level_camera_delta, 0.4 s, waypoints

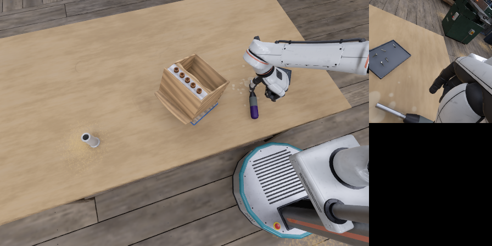R 387 755 447, -4 100 5, 99 4 -13, 50, tips 21 17 177, 21 115 178, 9 62 106, -14 57 94, -30 55 85. Base. Camera 838, 2 94 35, 100 -3 0

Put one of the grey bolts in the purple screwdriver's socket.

R524502536503511495479t500511484i502480479m500500500r500500499l500500500
